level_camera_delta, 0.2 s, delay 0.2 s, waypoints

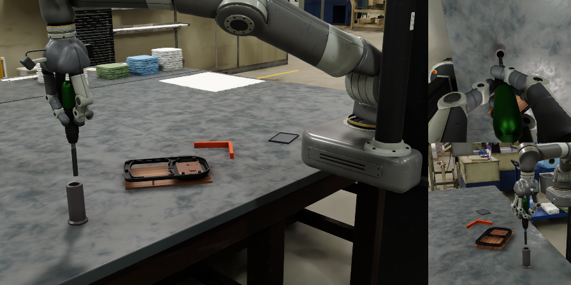R -323 276 1115, 4 100 7, -70 -2 72, 20, tips 0 -18 176, 30 -7 172, 0 26 178, -30 -9 172. Base. Camera 542, 0 30 95, 100 1 0

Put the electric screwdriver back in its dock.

R495515495499500500486t500515493i500503502m500472489r500501500 B500500499
